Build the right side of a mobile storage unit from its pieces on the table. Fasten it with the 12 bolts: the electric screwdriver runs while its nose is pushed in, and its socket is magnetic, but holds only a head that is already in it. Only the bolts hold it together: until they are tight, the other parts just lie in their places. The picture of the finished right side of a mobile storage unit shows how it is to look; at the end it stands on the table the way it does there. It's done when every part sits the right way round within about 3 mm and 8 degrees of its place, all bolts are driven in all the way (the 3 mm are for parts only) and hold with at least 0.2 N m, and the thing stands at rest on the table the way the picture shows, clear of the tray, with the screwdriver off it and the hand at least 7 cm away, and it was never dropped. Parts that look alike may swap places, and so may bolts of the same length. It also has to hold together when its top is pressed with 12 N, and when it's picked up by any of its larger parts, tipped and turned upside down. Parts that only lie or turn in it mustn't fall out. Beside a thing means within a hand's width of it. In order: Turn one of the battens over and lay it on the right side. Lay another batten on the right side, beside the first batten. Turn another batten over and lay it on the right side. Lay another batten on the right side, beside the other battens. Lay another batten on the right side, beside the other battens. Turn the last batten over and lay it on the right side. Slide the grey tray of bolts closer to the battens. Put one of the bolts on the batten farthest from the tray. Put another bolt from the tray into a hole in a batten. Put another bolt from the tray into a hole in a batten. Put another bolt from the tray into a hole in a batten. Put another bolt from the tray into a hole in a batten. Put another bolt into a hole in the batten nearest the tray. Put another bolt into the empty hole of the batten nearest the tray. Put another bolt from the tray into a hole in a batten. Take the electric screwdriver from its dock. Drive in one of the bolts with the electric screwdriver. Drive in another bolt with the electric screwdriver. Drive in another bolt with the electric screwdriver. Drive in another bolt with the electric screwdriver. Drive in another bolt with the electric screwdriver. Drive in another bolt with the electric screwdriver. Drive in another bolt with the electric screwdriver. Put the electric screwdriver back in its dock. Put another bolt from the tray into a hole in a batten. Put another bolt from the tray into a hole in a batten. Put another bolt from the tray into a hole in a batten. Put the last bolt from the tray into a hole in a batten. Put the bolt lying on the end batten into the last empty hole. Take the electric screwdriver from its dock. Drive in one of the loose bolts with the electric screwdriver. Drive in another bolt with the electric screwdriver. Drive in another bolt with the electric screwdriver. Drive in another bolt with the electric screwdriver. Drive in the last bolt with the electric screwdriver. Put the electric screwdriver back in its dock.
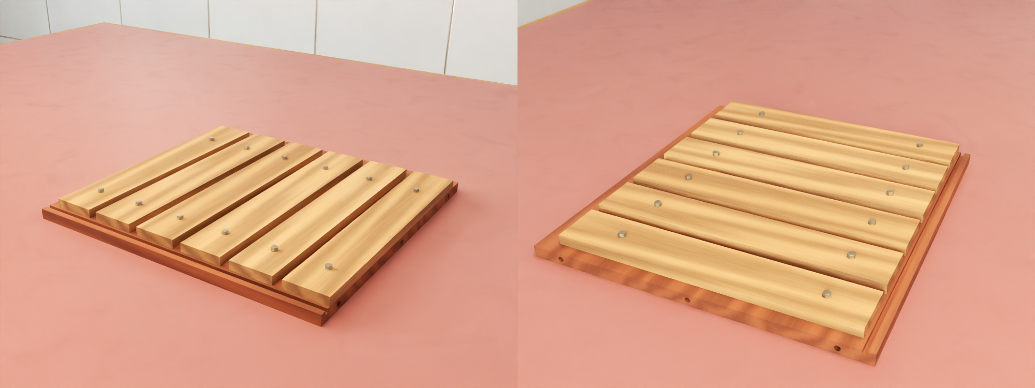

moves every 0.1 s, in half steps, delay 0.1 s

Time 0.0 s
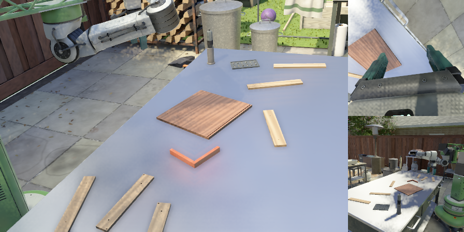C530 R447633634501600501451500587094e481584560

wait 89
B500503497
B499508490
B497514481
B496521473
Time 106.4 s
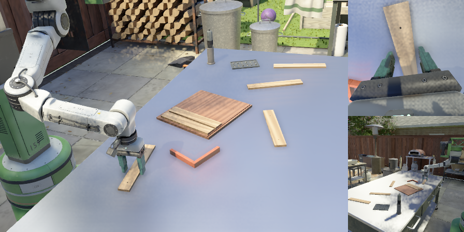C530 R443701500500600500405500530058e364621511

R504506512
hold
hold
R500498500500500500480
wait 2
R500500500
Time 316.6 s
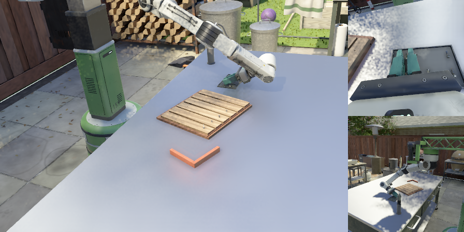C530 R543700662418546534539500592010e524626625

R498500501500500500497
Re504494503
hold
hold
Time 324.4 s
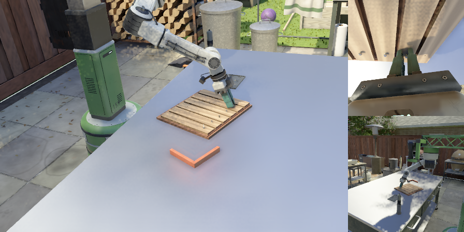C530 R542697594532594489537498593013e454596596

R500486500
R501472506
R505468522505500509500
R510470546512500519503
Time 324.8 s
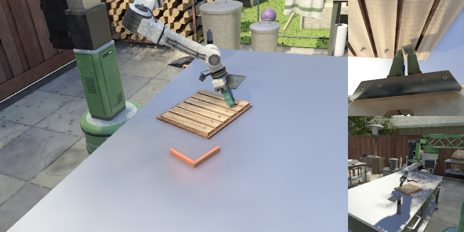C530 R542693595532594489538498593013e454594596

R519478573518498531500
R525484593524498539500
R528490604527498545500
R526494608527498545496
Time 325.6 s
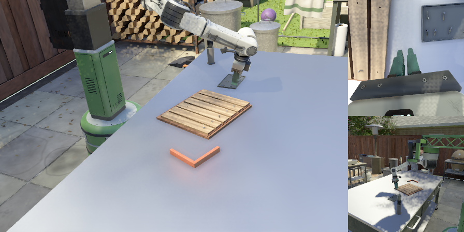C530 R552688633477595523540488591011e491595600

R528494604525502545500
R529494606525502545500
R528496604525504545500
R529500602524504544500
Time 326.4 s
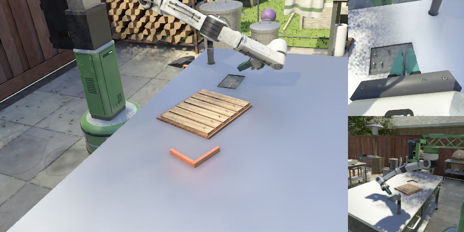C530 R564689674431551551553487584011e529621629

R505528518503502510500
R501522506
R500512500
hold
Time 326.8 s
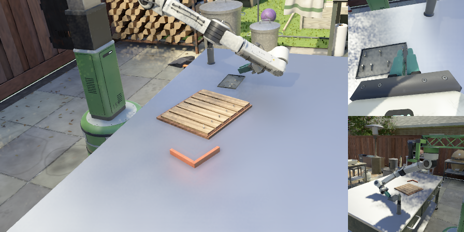C530 R565694678428546553554489583011e533629638

hold
R500500500
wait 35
R494500501
R483504506
R471506510
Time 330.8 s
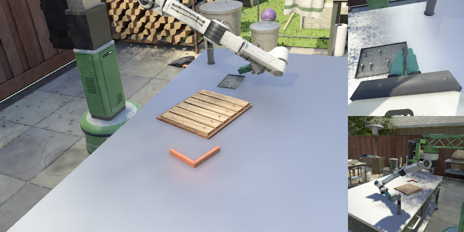C530 R564694678429546553554489583011e533629638

R460508514
R458510515e476498470
R464512514
R478514509
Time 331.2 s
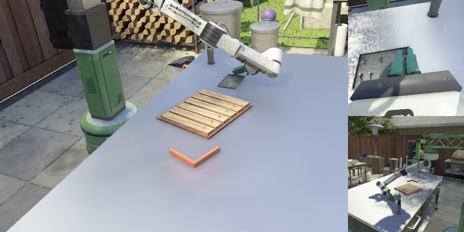C530 R557696681429546553554489583011e528629632

R488514504
R496510502
hold
R500502500
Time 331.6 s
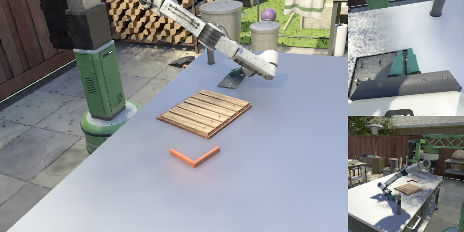C530 R554699682429546553554489583011e527631631

R500500500500500500496
hold
hold
hold
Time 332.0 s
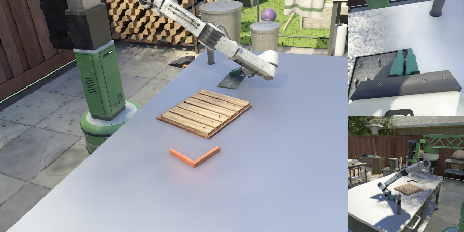C530 R554699682429546553554489583007e527631631

R500500500500500500497
hold
hold
R500500500500500500506
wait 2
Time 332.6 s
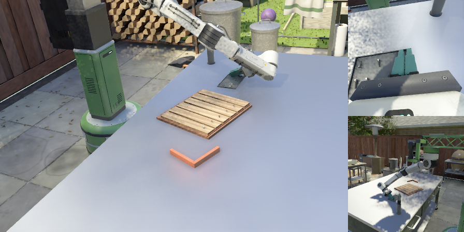C530 R554699682428546553554489583006e527631631

hold
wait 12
R500498500
R500486500
R498470496499500498500
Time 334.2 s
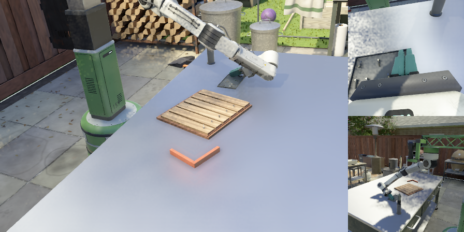C530 R554699682428546553554489583006e527631631

R498454479495504489500
R499446458488508477500
R501454430480514465500
R499472411474518457500e420416413
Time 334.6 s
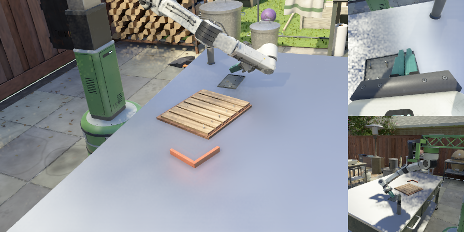C530 R554691677434554552556488582006e522623622

R499488400468520455500
R498498398464520455500
R499504397461522459500
R499504395458522461500
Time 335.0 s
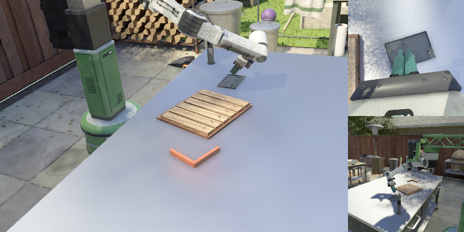C530 R553688658462581544562487577006e505606606

R499506395457524464500
R498504394456524466500
R498502394455524469500
R497502396452524473500
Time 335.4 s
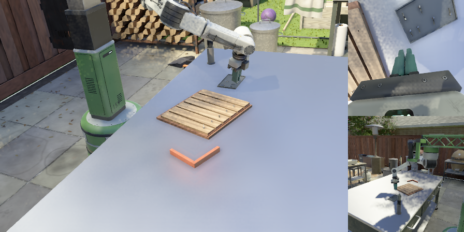C530 R553689636492598520572492569006e489593599

R495502402454524476500
R493500411458522479500
R493502425465520484500
R496506439470518489500
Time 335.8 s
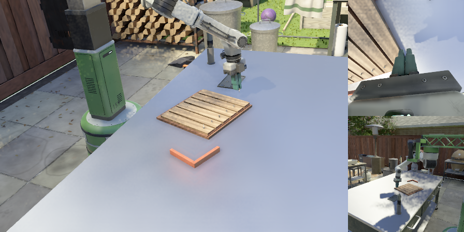C530 R552689615511599488582498557006e484582598

R498510456478512491500
R497514472486508494500
R498518487
R500518496
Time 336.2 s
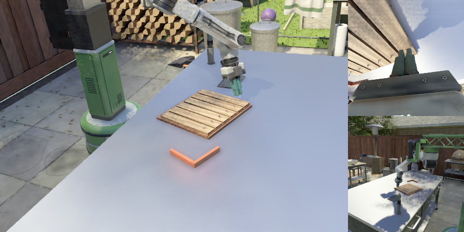C530 R551692605516594470587501549006e486581599

R502512499498500501500
hold
hold
hold
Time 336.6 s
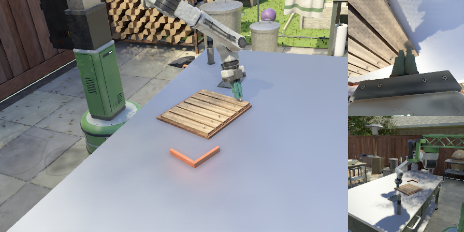C530 R552694605515594469587502549006e487583599

hold
R498500501
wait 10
R500502500
R500506500
R500508500
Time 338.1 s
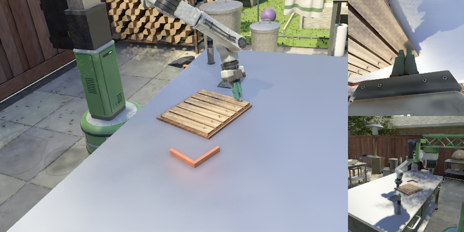C530 R551695605515594469587502549006e487583599

R500508500
R500506500
R500504500
R500502500
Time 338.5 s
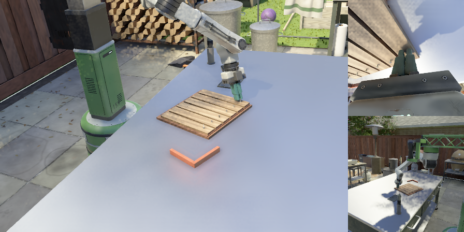C530 R551696605515594469587502549006e487584599

R500504500
hold
hold
hold
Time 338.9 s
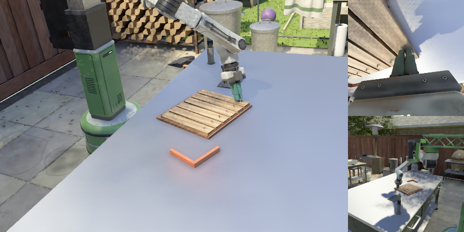C530 R551696605516594469587502549006e488584599

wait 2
R497502499
R498500501
R498498501
R499496498
R499498498
R499502498
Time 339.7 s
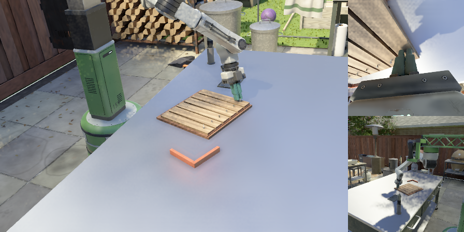C530 R551696605515594469587502549006e487584599

hold
R500502500
R501504502
R499504503
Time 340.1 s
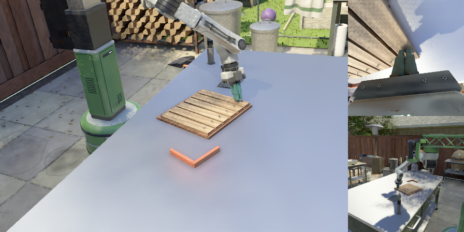C530 R551696605515594469587502548006e487584599

R498504501
R496502500
R497502499
hold
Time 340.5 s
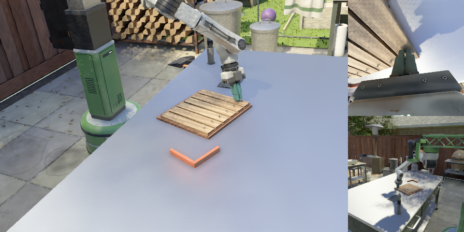C530 R551696605516594469587501549006e487584599

hold
hold
R500504500
hold
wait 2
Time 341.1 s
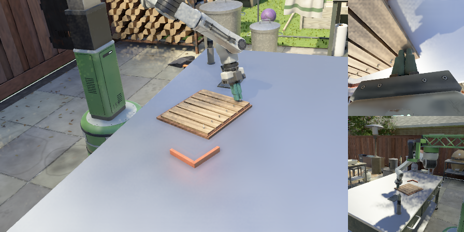C530 R551696605516594469587502549006e487584599

hold
hold
R500500500
R500498500
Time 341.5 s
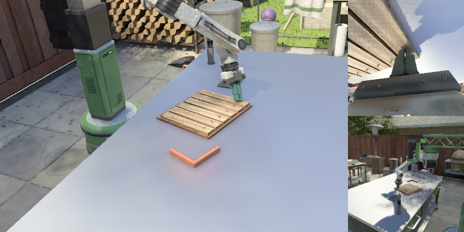C530 R551696605516594469587502549006e487584599

hold
R503498501
hold
R501502502
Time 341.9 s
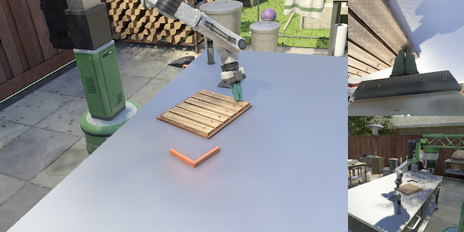C530 R551696605515594469587502548006e487584599

hold
R499502503
R498502501
R497502499
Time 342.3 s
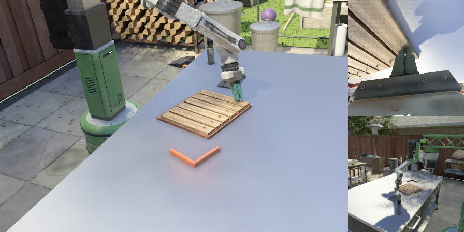C530 R551697605515594469587502549006e488584599

hold
R501500497
hold
R502498499
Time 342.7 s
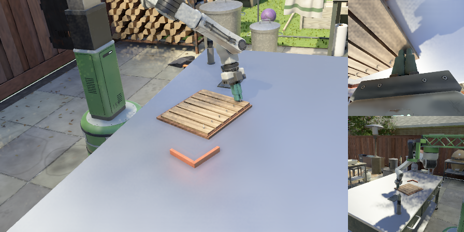C530 R551697605515594469587502549006e488585599

R500498500
hold
R500500500
hold
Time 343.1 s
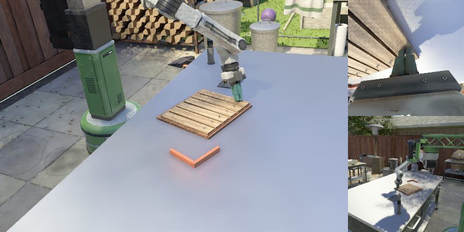C530 R551697605515594469587502549006e488585599

hold
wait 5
R500502500
R500502500500500500514
R500502500500500500507
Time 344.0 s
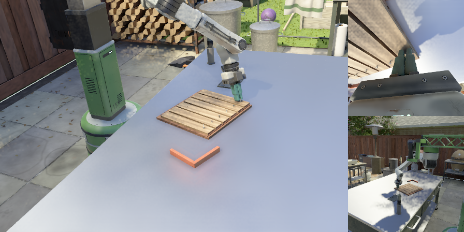C530 R551697605515594469587502549006e488585599

hold
hold
hold
hold
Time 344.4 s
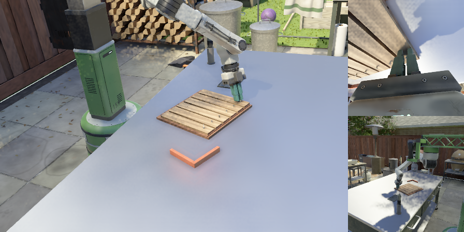C530 R551697605515594469587502548015e488585599

R500498500
R500486500
R502472504502498499500
R508464521511494504500
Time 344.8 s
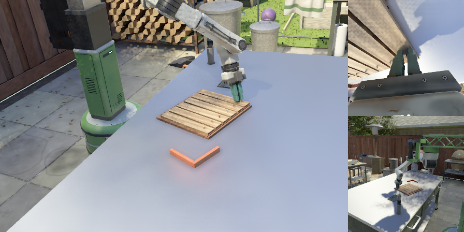C530 R552696605515594469587502549013e488584599

R515468544522488509503
R525476568537480515500
R529484584547476521500
R530492595551474526500
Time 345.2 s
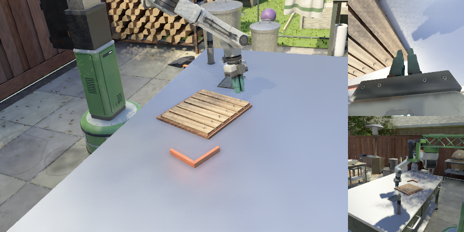C530 R555690613512598484583499556013e487581599

R532496598550472528503
R530498599548474529495
R527498598548474532500
R526496596546476537500
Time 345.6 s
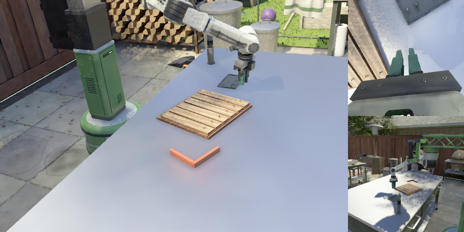C530 R561689633491598520572492569016e496593601

R528492596544476538505
R528492596541478542500
R526494592538478544500
R526498588533480544500
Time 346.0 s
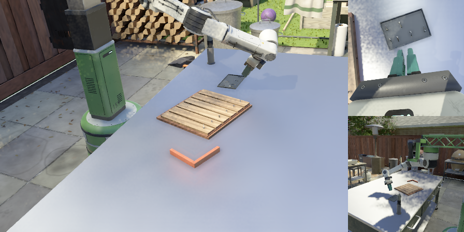C530 R567687653461580546562487577011e515608613

R525500577528482542500
R520508562521486537500
R515514546514490529500
R507520528508494516500e536544585
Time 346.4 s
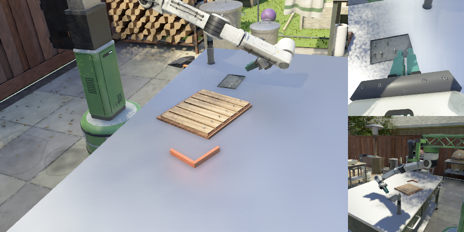C530 R573688669434553553556487582011e535623637

R504520512
R502514499
hold
hold
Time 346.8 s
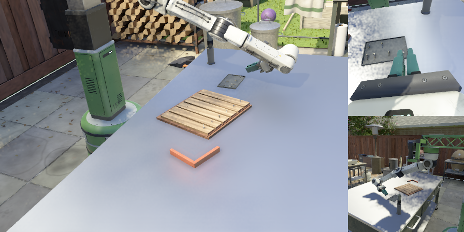C530 R574691673429546553555488583011e540630649

hold
hold
hold
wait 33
R492502502
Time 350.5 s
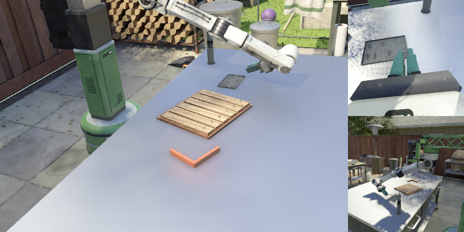C530 R574691673429546553554488583011e540630650

R479508508
R466514513e482482455
R459518516
R461522515
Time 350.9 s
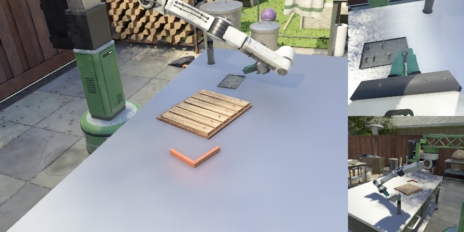C530 R569694674429546553554488583011e538628644

R469522514500500500500
R479520508
R490518503
R497512499
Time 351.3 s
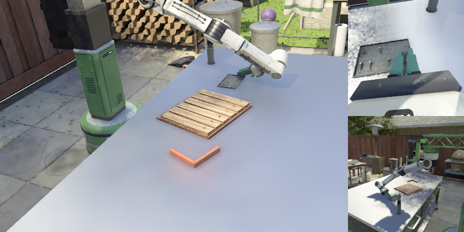C530 R563698677429546553554488583011e534628639

hold
hold
R500498500500500500496
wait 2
R500500500
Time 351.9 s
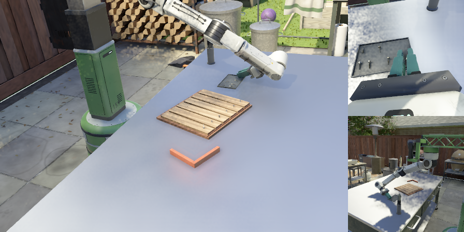C530 R563699677429546553554488583011e534629639

hold
R500500500500500500497
hold
hold
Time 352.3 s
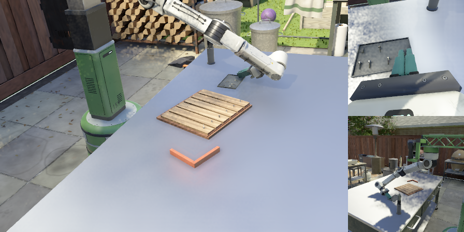C530 R563699677429546553554488583006e534629640

R498500501500500500506
hold
R500500500
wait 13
R500494500
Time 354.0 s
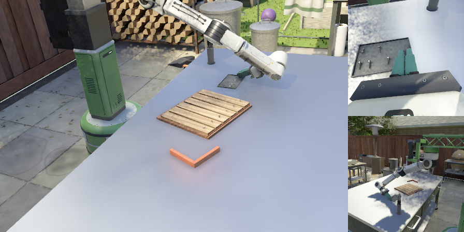C530 R563699677429546553554488583006e534629640

R500480500
R492464493497498495500
R479450481492492484500
R462450465488488472500
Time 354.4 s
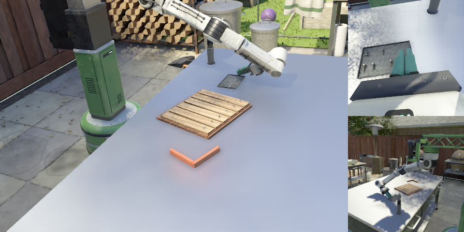C530 R561693675430551550552488585006e532622632

R446464451482484460500e431420398
R439480441478480453500
R437490438478480448500
R437498438478480448500
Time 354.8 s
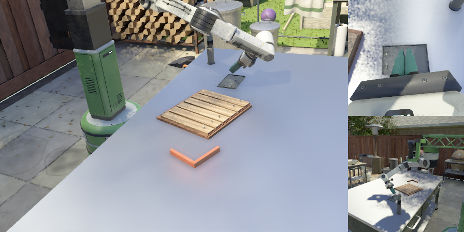C530 R551688666443574535538487592006e520609616

R437502438480480447500
R440504439481482449500
R439504437481484449500
R440502439482484446500
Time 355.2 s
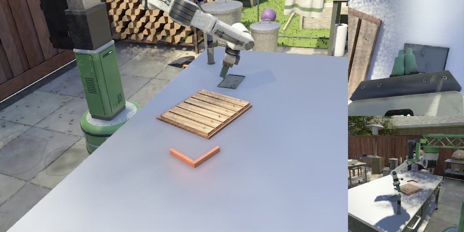C530 R538689653472595516521490597006e500594603

R441500440482484446500
R444500443484486447500
R449502448487488453500
R455504456490492458500
